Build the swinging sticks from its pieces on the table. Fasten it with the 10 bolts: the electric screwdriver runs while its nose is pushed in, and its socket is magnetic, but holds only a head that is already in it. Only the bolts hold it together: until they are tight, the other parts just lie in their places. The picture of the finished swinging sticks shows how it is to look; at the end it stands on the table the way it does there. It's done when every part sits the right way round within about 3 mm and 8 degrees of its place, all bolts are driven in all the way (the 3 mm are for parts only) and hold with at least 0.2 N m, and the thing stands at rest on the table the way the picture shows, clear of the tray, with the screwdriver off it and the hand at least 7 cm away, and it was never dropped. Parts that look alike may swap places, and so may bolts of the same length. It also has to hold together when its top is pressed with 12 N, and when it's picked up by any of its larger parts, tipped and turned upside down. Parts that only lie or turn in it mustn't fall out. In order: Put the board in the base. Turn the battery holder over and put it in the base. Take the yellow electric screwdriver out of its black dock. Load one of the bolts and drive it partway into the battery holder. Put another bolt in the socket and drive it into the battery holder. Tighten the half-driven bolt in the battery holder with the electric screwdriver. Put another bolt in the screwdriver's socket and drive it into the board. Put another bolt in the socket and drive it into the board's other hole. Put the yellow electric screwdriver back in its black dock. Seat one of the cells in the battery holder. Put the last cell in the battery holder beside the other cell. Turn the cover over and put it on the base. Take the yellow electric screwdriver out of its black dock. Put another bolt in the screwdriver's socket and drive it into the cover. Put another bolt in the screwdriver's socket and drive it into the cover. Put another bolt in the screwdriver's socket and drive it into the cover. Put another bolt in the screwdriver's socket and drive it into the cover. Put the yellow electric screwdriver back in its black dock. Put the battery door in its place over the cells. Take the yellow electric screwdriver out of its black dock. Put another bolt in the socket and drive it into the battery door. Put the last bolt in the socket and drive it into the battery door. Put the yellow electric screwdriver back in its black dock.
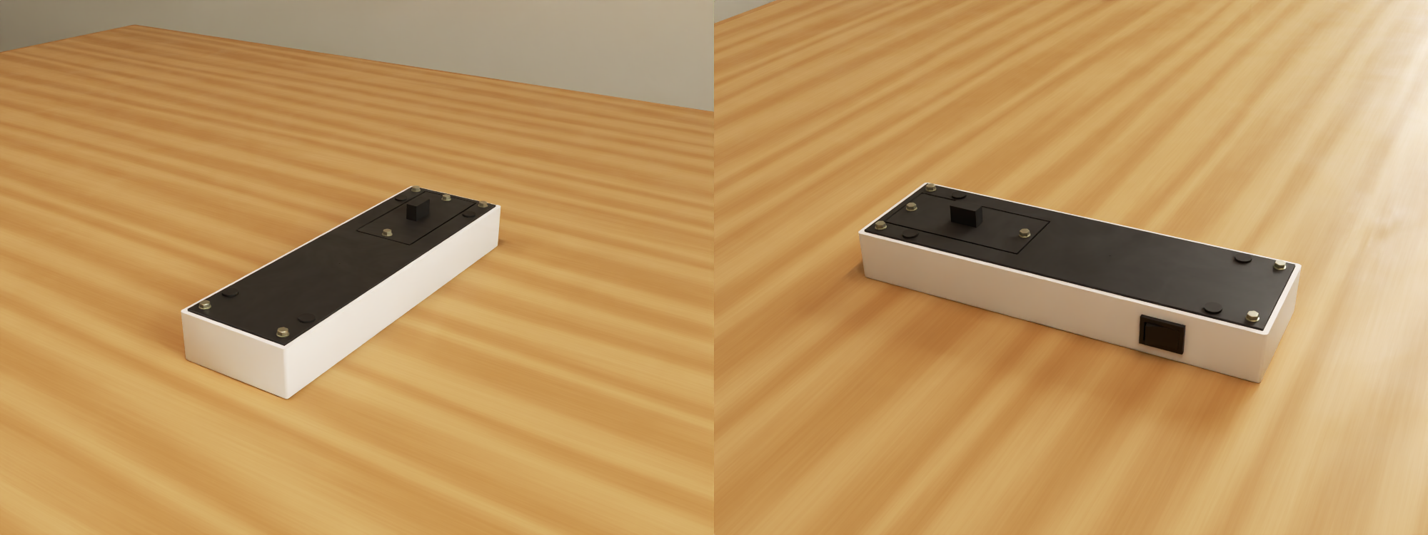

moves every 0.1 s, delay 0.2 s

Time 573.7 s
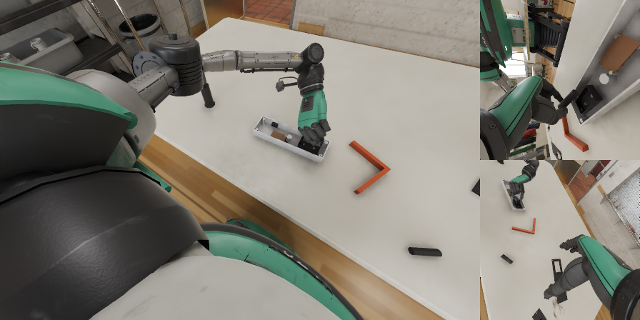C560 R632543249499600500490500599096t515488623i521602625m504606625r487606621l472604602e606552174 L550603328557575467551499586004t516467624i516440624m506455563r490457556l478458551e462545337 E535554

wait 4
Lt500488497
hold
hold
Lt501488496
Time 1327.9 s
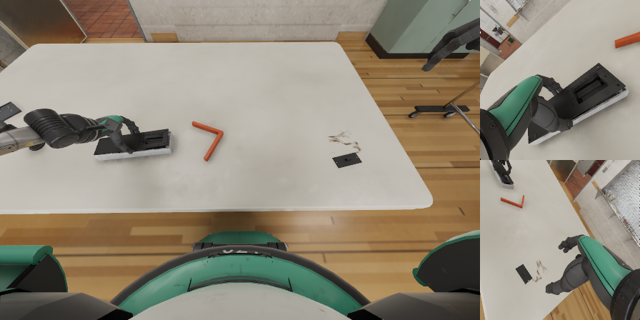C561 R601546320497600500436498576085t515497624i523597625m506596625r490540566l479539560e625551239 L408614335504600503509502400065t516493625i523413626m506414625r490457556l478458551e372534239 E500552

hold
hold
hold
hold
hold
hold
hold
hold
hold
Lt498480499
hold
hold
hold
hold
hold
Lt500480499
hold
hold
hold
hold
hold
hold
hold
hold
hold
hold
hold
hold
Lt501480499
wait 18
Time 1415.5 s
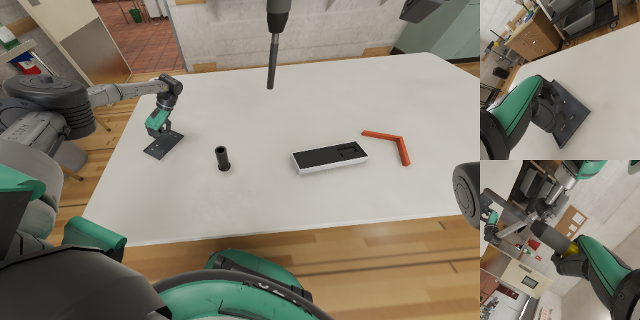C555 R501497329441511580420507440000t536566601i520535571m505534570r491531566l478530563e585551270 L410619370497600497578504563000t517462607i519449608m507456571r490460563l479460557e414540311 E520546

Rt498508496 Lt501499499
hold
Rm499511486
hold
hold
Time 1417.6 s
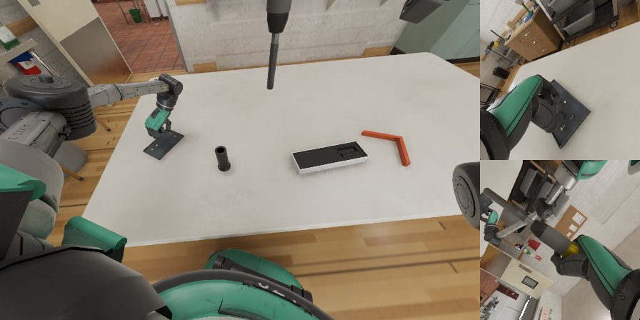C555 R501497329441511580420507440000t536565602i520535571m506534570r491531566l478530563e585551270 L410619370497600497578504563000t518462606i519449608m507457571r490460563l479460557e414540311 E520546

hold
Rm499511487
Rr499511485 Lt500498500
hold
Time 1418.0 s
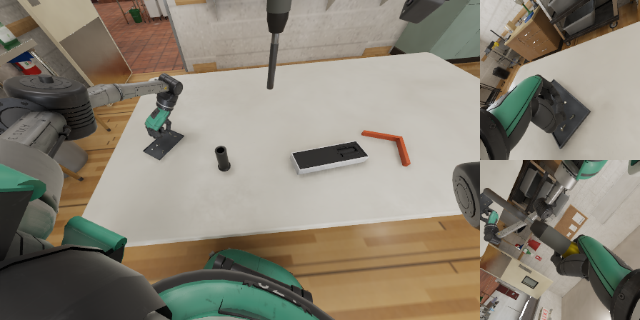C555 R501497329441511580420507440000t536565602i520535571m506534570r491531566l478530563e585551270 L410619370497600497578504563000t517462606i519449608m507457571r490460563l479460557e414540311 E520546

hold
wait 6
Ri502510487l500509481
Lt501499499
hold
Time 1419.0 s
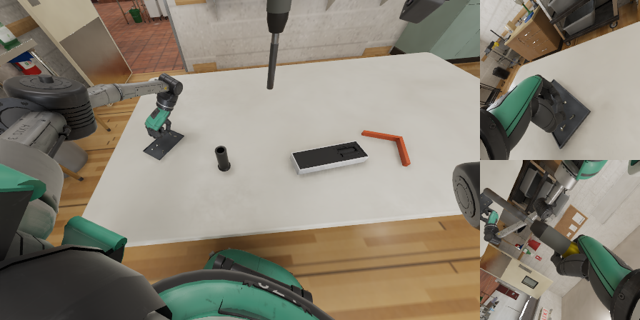C555 R501497329441511580420507440000t536565602i520535571m505534571r491531566l478530563e585551270 L410619370497600497578504563000t517461607i519448608m507457571r490460563l479460557e414540311 E520546

hold
hold
Rm500511486
hold
hold
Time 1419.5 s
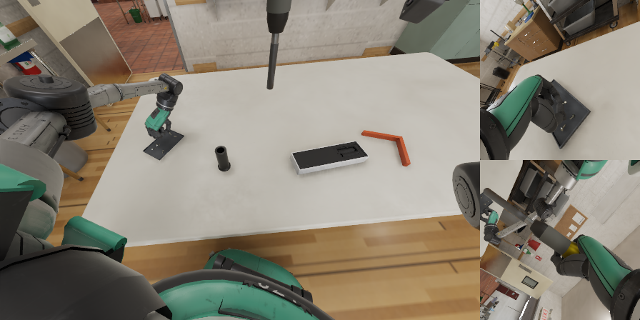C555 R501497329441511580420507440000t536565602i520535571m505534571r491531566l479530563e585551270 L410619370497600497578504563000t518462606i519449608m507457571r490460563l479460557e414540311 E520546

Rt498509495 L501497499501500500500
R501499500 L502494499
R502499500i501509487 L508489497501498498500
R503498500t498509494 L516485494501495496500
L527482490503492493500t500499500
R502498499500501500500 L535481487504489491500
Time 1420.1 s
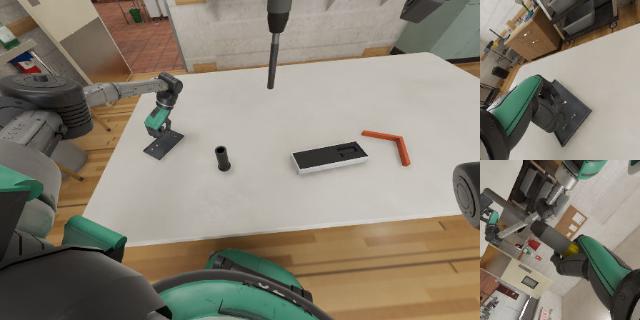C555 R501497329441511580420507440000t536565603i520535571m506534571r491531566l479530563e585551270 L412617369498600498577502563000t518462606i519449608m507457571r490460563l479460557e413539310 E520546

L540481484503487489500
R501499499m499511486 L542480483502486488500
L543481481501485488500i501502498
L543481480501484489500
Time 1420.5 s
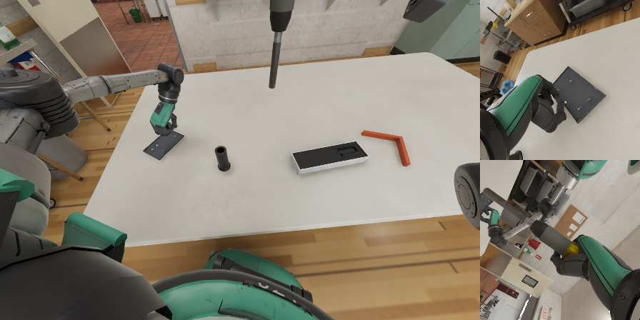C555 R502497329442511581420507441000t537565602i520535571m506534571r491531566l479530563e586551270 L425610365509600504567491573000t518462607i519449608m507457571r490460563l479460557e408536308 E520546

Rl499508482 L542481479499483489500
L541480479498483490500i500502499
L539481479497483490500t500498499
Rt497509494 L538481478496483491500e494495496
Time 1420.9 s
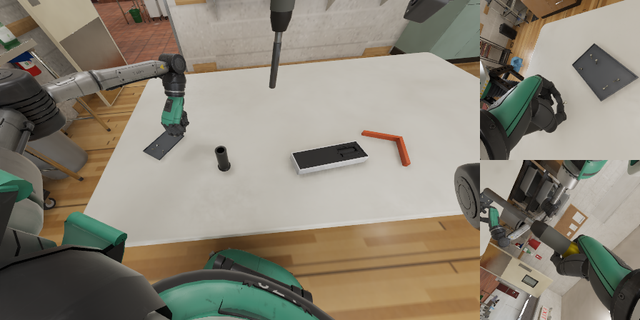C555 R502497329442511581419507441000t537565602i520535571m505534571r491531566l478530563e586551270 L443602357523597509548481586000t518462607i520449607m507457571r490460563l479460557e404535305 E520546

Ri501509486 L537482478495483491500i500501500
L536484479494482491500
L535486479493482492500t500498499
L533487478492482492500
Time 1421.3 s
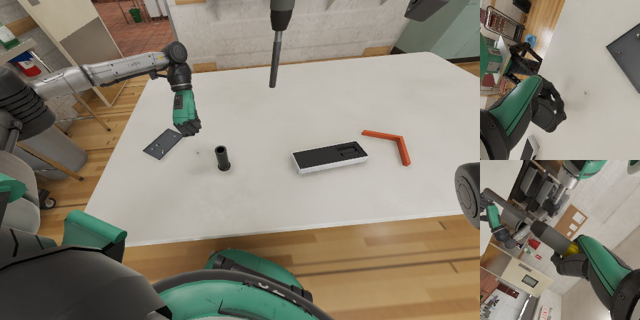C555 R502496329442511581419507441000t536565602i520535571m505534571r491531566l478530563e586551270 L457595350530595511527480594000t518461607i520450607m507457571r490460563l479460557e401533303 E520546

L532488479491483493500
L531488480491483493500
Rl500508481 L530490480490483494500
L527491481490483494500
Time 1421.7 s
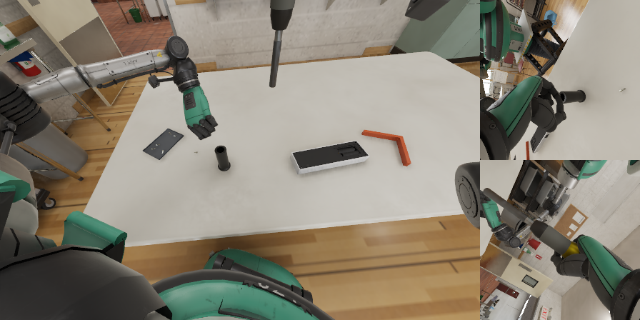C555 R502496329442511581419507441000t536565602i519535571m505534571r491531566l478530563e586551270 L472589341538592511499489599000t517461606i519450607m507457571r490460563l479460557e400533302 E520546

L526492482489483494500
L525493483488484495500
Rr499512485 L524494483488484495500
L524494484487485495500
